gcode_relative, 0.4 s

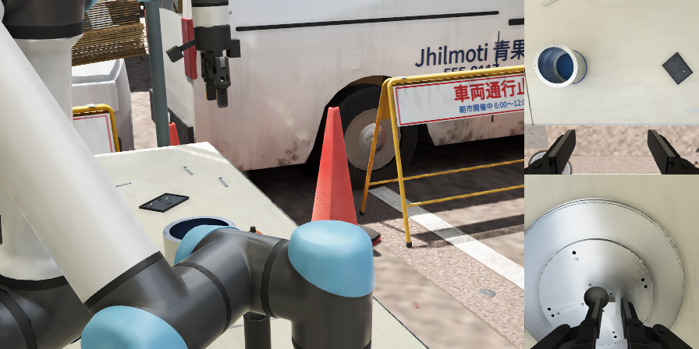R 429 -627 40, 0 1 -100, -97 26 1, 24. L 533 177 318, 1 0 -100, 0 100 0, 85. Camera 213 -1107 557, 29 91 -30, 95 -32 -4

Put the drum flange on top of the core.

T1 G91 G1 X0.0 Y0.1 Z0.0 A-0.4 B-0.1 C0.0 S0.0
